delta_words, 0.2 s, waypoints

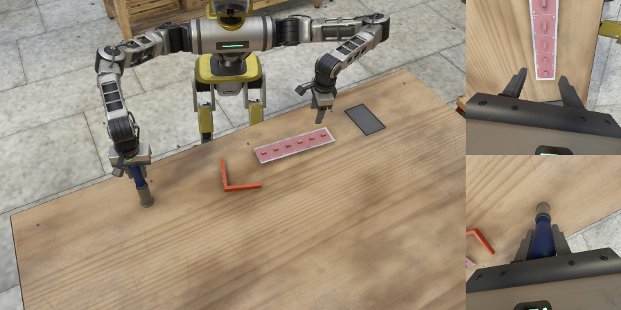R -289 948 638, 0 100 0, -100 0 -9, 32. L 295 945 893, 0 100 1, -10 -1 100, 60. Base. Camera 1876, 0 80 60, 100 0 0

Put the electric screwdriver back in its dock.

R right 0 tipaway 0 close 32 L right 0 B500500500
